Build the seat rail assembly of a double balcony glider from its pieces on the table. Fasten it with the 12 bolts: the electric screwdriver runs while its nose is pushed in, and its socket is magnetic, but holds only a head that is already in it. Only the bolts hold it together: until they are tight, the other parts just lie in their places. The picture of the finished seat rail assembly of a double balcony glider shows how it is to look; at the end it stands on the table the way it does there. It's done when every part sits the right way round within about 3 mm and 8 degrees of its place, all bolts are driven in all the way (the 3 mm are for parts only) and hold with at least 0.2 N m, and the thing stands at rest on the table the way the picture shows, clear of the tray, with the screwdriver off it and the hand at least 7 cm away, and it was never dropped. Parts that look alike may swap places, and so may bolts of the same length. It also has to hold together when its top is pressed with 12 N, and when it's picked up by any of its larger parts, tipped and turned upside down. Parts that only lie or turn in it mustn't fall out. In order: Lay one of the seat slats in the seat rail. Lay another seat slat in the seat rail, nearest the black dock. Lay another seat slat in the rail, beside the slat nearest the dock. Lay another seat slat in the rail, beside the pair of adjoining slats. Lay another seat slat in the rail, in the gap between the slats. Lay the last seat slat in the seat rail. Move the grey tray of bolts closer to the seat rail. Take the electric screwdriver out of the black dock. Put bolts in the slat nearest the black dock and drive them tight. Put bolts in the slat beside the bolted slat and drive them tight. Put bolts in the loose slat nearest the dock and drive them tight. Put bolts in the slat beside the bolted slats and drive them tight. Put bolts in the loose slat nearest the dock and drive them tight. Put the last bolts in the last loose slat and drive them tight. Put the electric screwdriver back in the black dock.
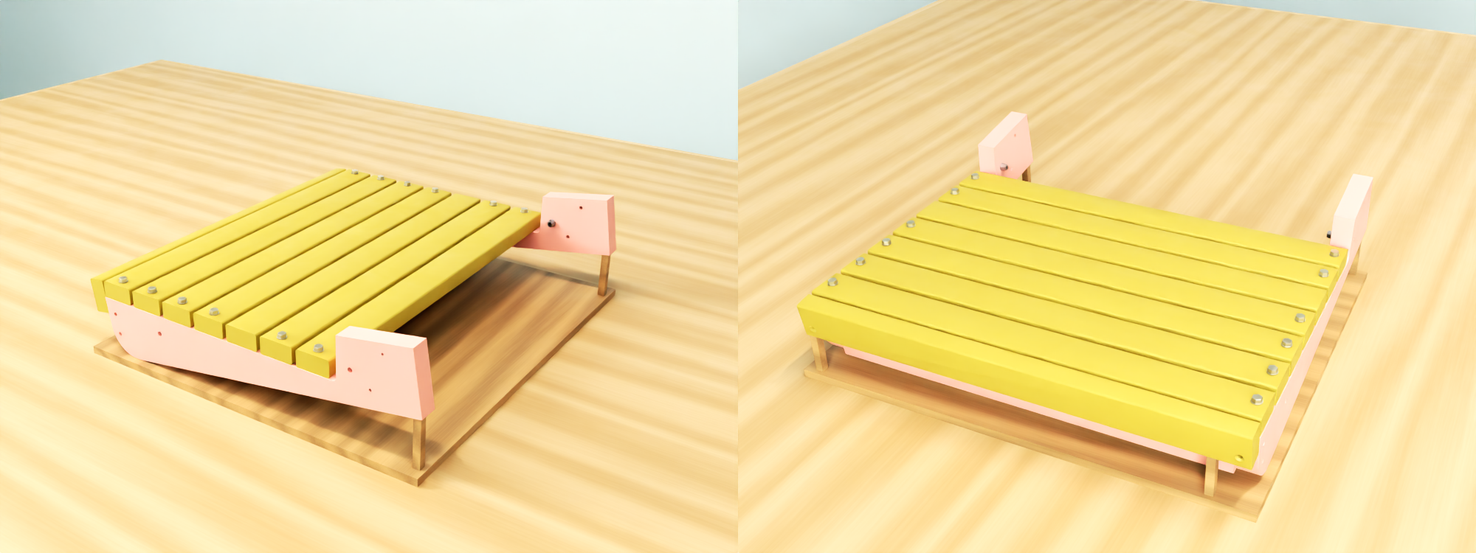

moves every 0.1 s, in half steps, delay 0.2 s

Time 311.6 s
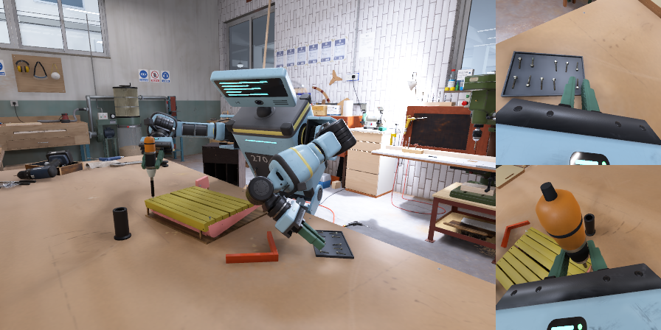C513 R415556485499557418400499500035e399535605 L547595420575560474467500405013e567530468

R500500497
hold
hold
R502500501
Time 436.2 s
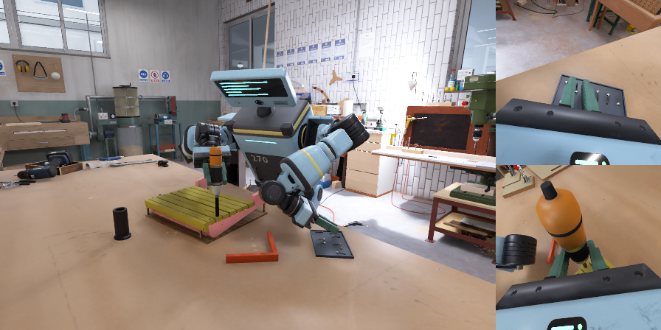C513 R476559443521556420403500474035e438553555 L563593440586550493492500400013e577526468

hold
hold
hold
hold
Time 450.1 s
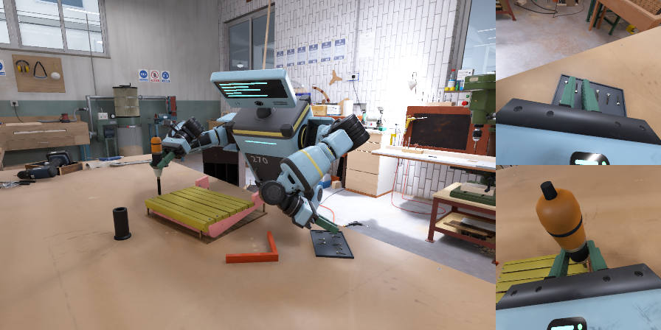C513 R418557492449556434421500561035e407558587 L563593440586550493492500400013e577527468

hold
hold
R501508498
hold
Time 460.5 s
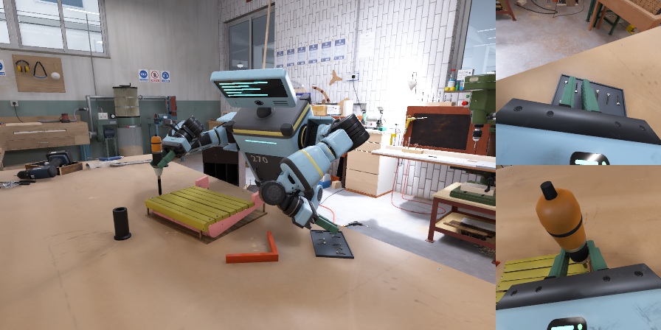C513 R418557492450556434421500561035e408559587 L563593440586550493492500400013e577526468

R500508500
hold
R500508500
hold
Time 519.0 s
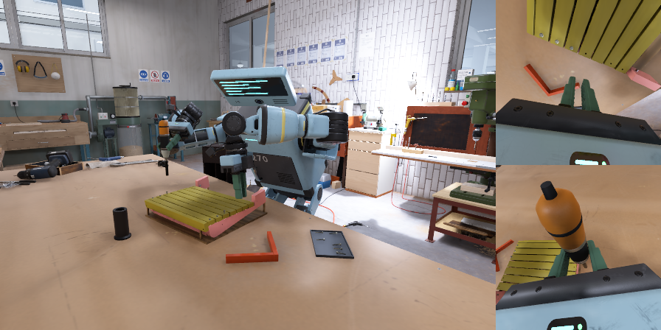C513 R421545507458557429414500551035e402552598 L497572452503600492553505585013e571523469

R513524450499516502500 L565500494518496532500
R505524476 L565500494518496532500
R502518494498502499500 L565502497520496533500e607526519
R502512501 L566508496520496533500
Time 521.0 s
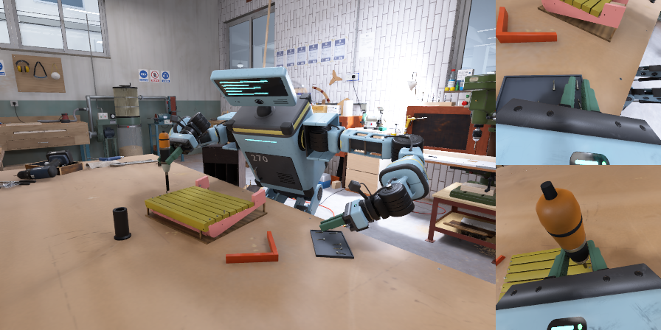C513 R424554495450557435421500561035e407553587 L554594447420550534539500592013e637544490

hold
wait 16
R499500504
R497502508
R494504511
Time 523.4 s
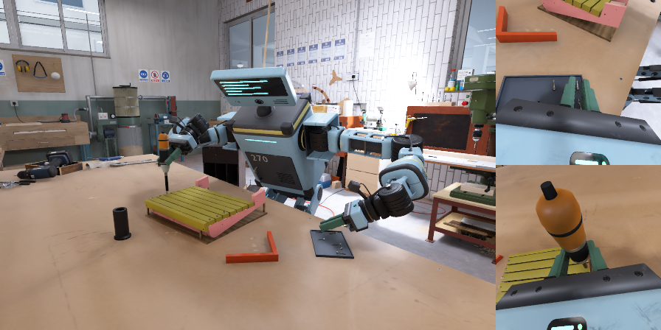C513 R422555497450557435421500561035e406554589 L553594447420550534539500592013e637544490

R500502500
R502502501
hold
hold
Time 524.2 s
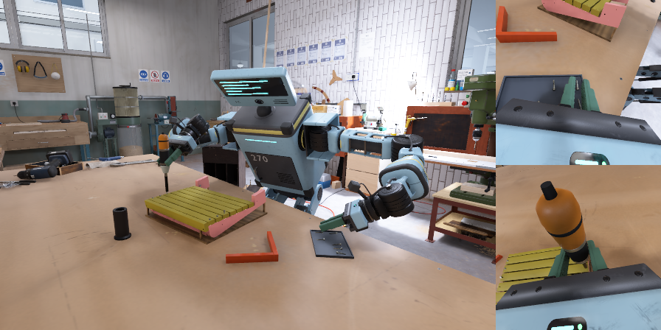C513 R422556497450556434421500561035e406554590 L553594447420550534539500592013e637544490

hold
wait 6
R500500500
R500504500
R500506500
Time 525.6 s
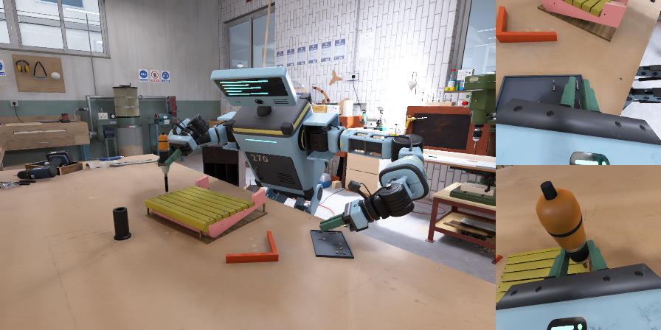C513 R422556497450556434421500561035e406555590 L554594447420550534539500592013e637544490

hold
R498502499
R497498500
hold
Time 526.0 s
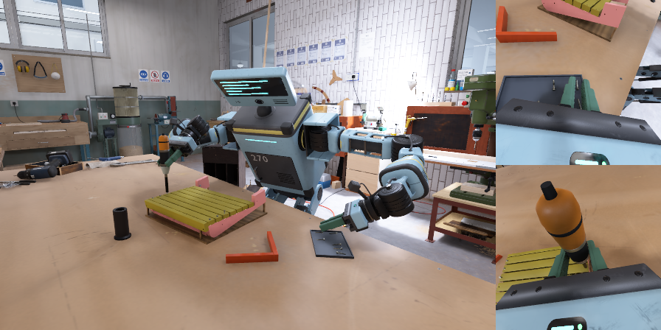C513 R423557497450556434421500561035e406555590 L554594447420550534539500592013e637544490

hold
hold
hold
R500498500
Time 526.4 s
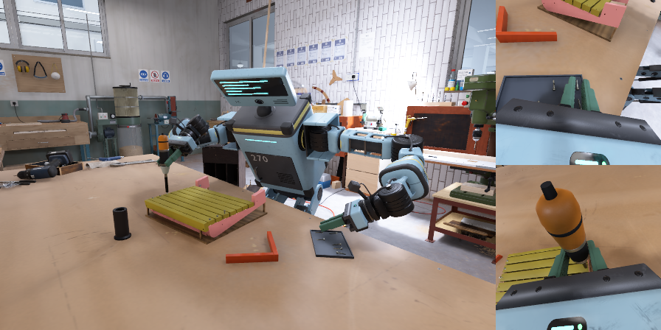C513 R422556497450557434421500561035e406555590 L554594447420550534539500592013e637544490

hold
hold
hold
hold
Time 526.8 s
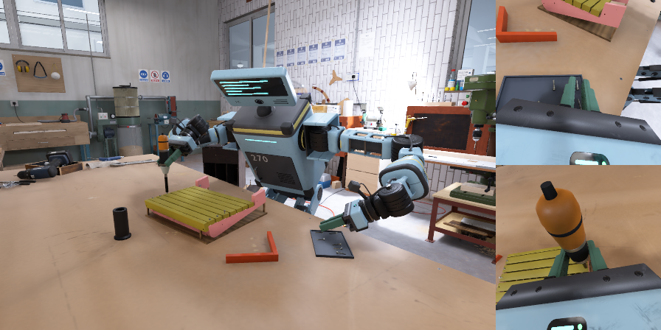C513 R422556497450557435421500561035e406555590 L553594447420550534539500592013e637544490

hold
hold
hold
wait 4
R498500499
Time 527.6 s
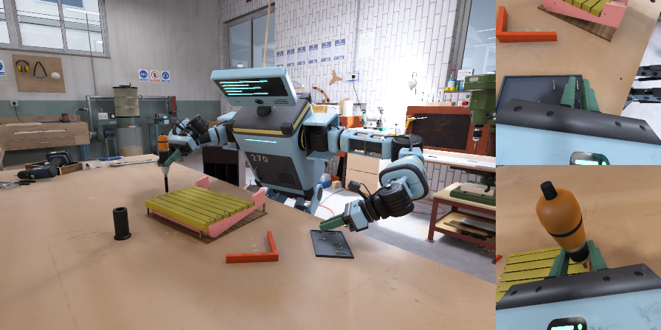C513 R422556497450557435421500561035e406555590 L553594447420550534539500592013e637544490

hold
R498502499
R501502498
R504502498
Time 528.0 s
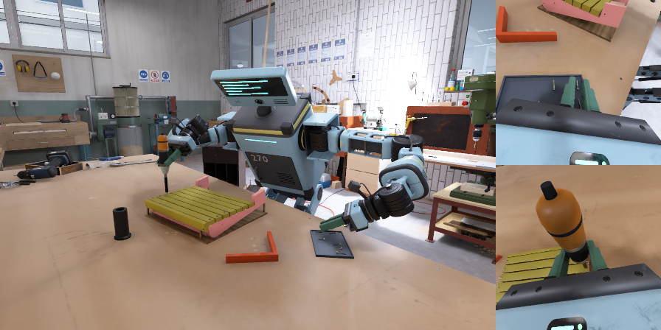C513 R422556497450557435421500561035e406555590 L554594447420550534539500592013e637544490

hold
R504502501
R503500502
R500500503
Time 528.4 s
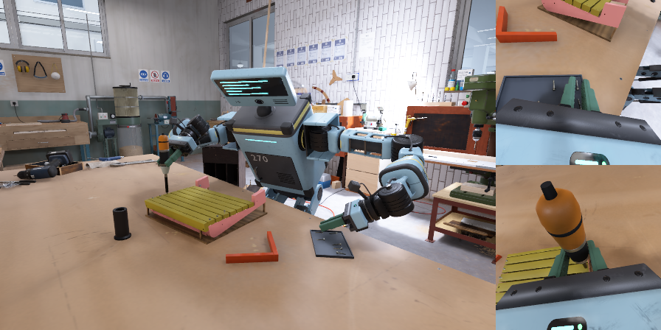C513 R423556497449557435421500561035e406555589 L554594447420550534539500592013e637544490

R499500504
hold
R498500503
R496500502
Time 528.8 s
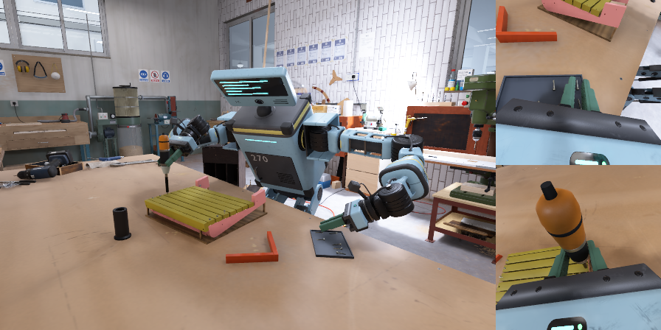C513 R423556498450556434421500561035e406555590 L553594447420550534539500592013e637544490

R496500499
R497500498
R497500498
R500500497
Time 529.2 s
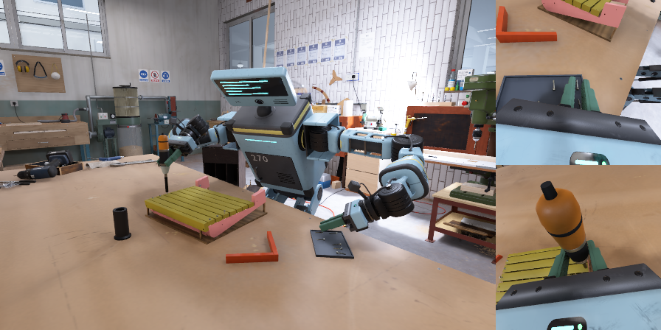C513 R422556497450557434421501561035e406555590 L554594447420550534539500592013e637544490

hold
R504500498
hold
R503500500
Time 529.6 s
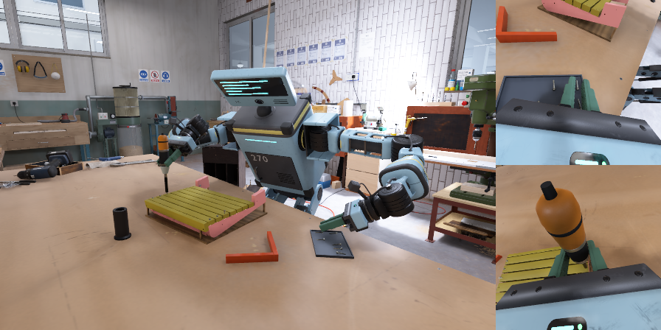C513 R422556497450557435421500561035e406555589 L553594447420550534539500592013e637544490

R502498504
hold
R498500503
hold
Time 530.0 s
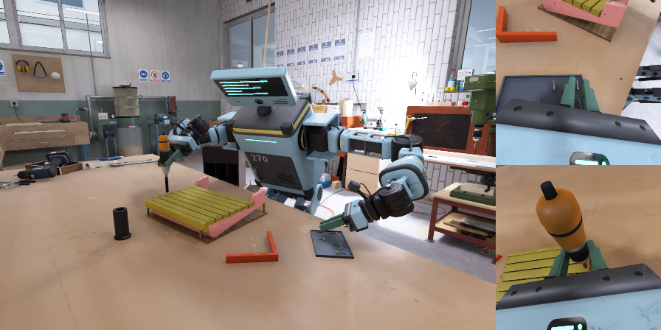C513 R423556497450556434421500561035e406555590 L553594447420550534539500592013e637544490

R497500500
hold
R497500498
R500500497
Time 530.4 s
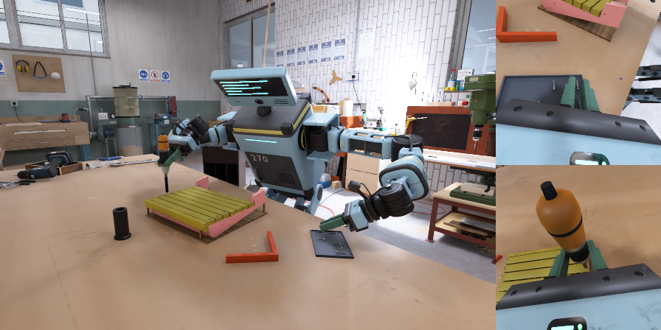C513 R422556497450556434421501561035e406555590 L554594447420550534539500592013e637544490

R501500498
R503500500
R502500501
R500500503
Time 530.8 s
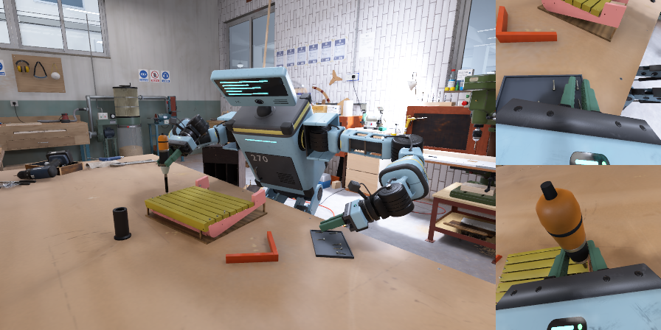C513 R422556497450557435421500561035e406555589 L554594447420550534539500592013e637544490

hold
R499500502
hold
R497502500
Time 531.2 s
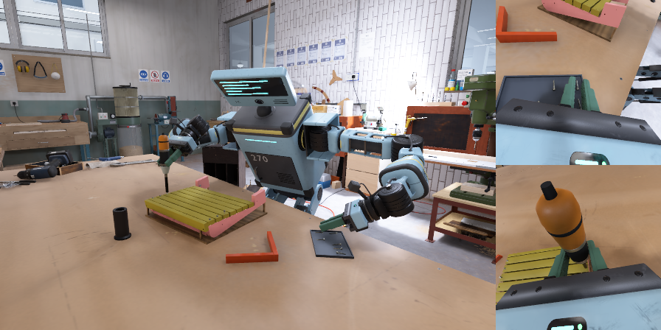C513 R422556497450556434421500561035e406555590 L553594447420550534539500592013e637544490

R498500499
hold
hold
hold
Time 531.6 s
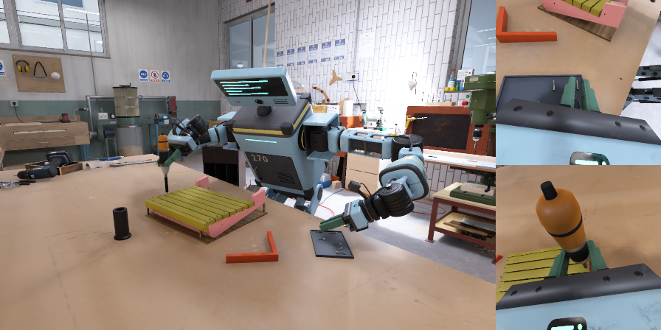C513 R422556497450557434421500561035e406555590 L554594447420550534539500592013e637544490

hold
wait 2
Re535578477
hold
R499506502
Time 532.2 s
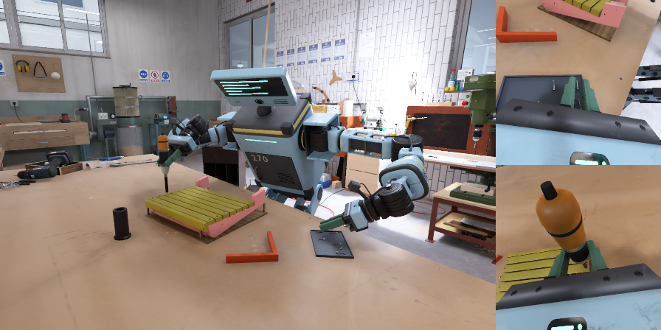C513 R422556497450557434420500561035e409561588 L553594447420550534539500592013e637544490

R502506501
R500508500
hold
hold
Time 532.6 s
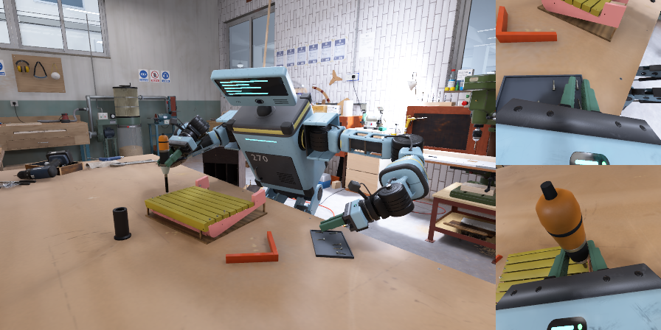C513 R422557497450556434421501561035e411565587 L554594447420550534539500592013e637544490

R500506500
R500508500
hold
hold
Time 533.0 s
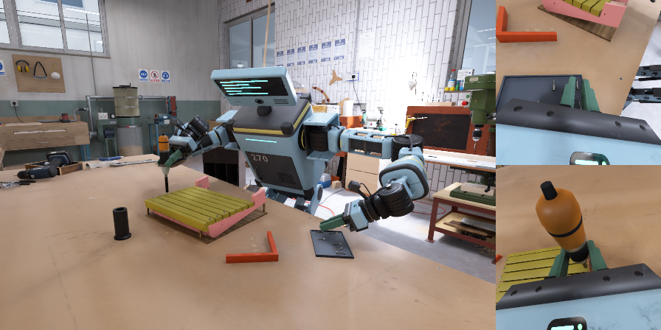C513 R423557497450556434421500561035e411565587 L554594447420550534539500592013e637544490

hold
R498506499
R498508499
hold
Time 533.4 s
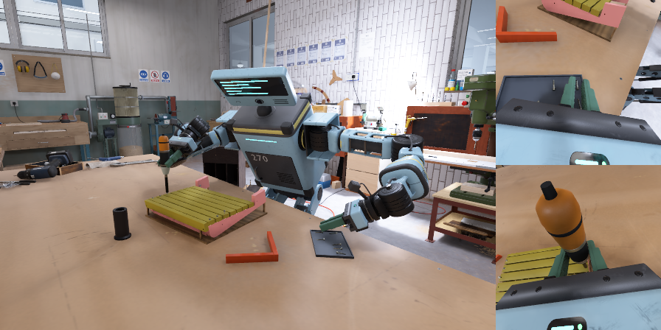C513 R423557497450556434421500561035e411565587 L554594447420550534539500592013e637544490

hold
hold
hold
R498508499
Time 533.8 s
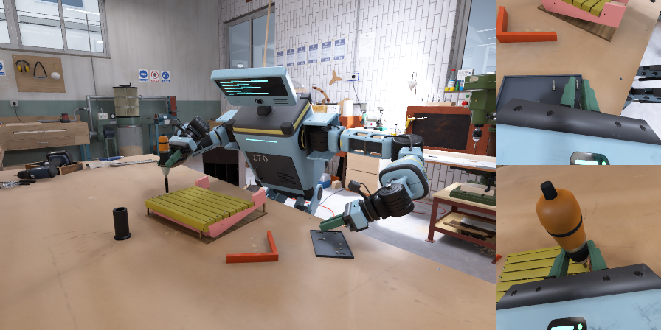C513 R423557497450556434421500561035e411566587 L554594447420550534539500592013e637544490

hold
hold
hold
hold
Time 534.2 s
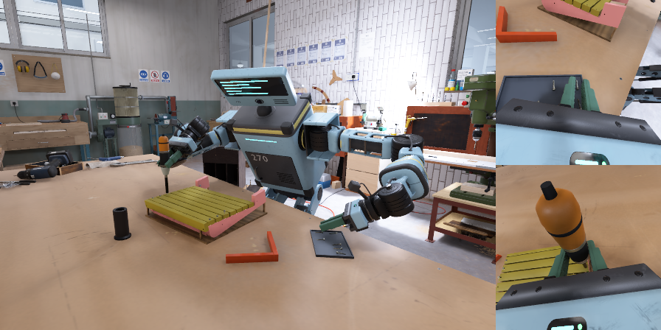C513 R423557497450556434421500561035e411566587 L554594447420550534539500592013e637544490

hold
hold
hold
hold
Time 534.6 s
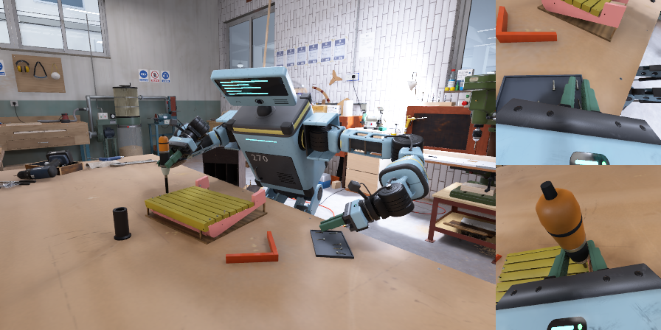C513 R422558497450556434421500561035e411566587 L554594447420550534539500592013e637544490

Re509520494
hold
hold
hold
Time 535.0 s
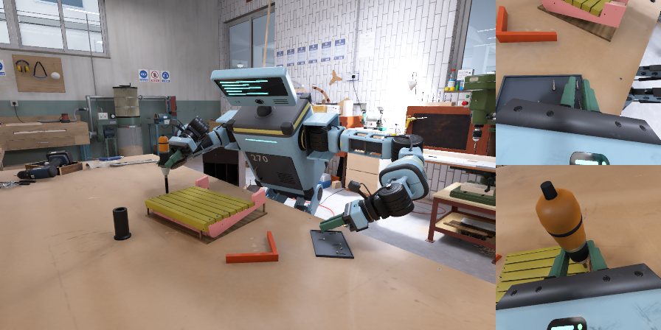C513 R423558497450556434421500561035e412568586 L554594447420550534539500592013e637544490

R499496502e494486501
R499480502e487466500
R508470493502496501500e486452495
R525458484499490502500e491446488
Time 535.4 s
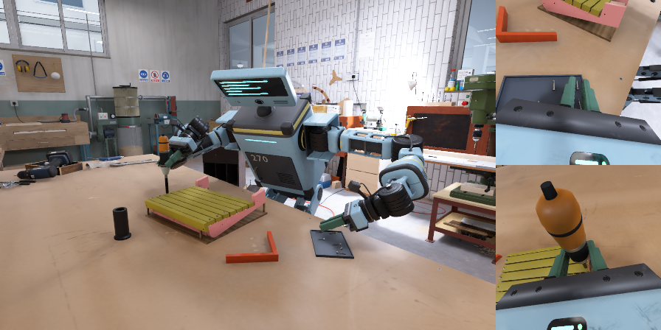C513 R422557497450557435421500561035e411565587 L553594447420550534539500592013e637544490

R549468462500480500500e497444480
R571478441500470500500e510454467
R585486429500464500500
R592490429500462500500
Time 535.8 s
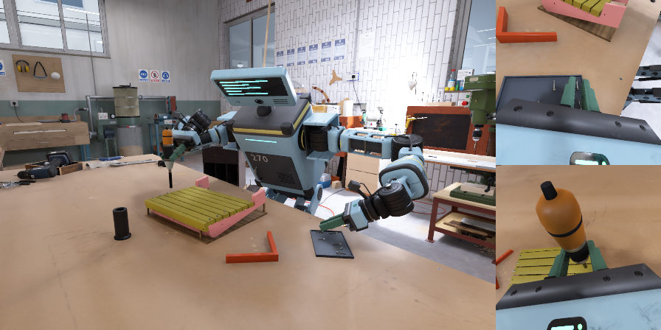C513 R432550489459557429413500549035e411554582 L553594447420550534539500592013e637544490

R591490431497462500500
R588492431497460500500
R586494430498460499500
R590496428498462499500
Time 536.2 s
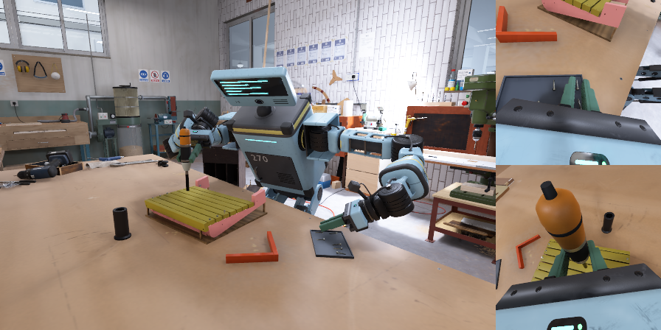C513 R451549474481557420403499523035e418552572 L553594447420550534539500592013e637544490

R595496429497462500500
R596496430499460502500
R585498439500464500500
R573500448498468499500
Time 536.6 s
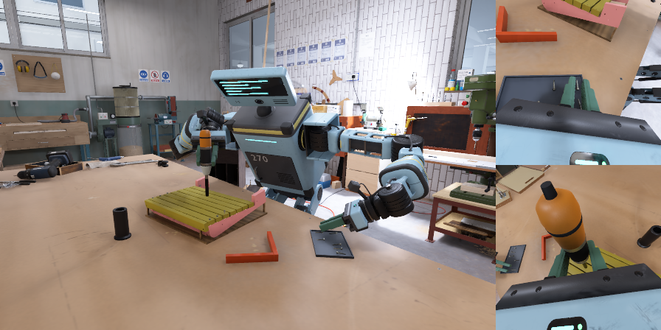C513 R471549458504557418400499494035e429550561 L553594447420550534539500592013e637544490

R554506463498476499500
R535512477498484499500
R519514489498492499500
R505510496
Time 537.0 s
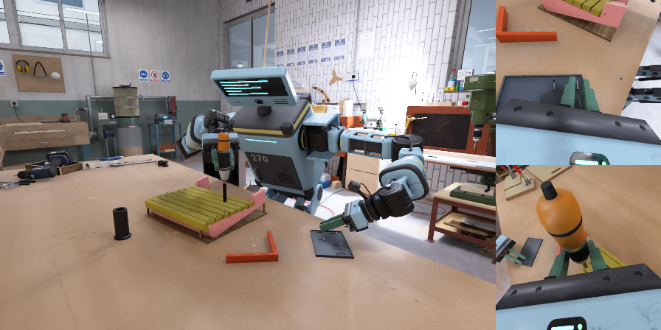C513 R483550450520557420403500476035e438550555 L554594447420550534539500592013e637544490

R501506498
R500506500
R500506500
R497506500
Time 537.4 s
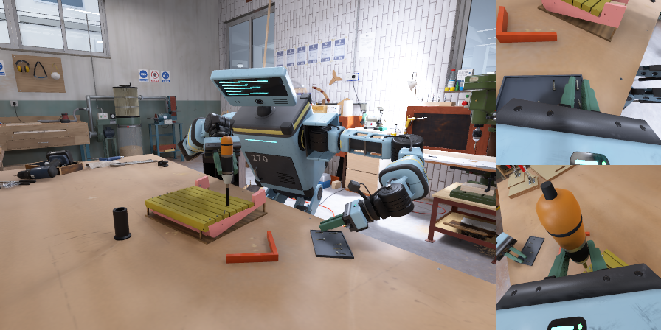C513 R484553449521557420403500475035e438551555 L553594447420550534539500592013e637544490

R499504502
R500504500
hold
hold
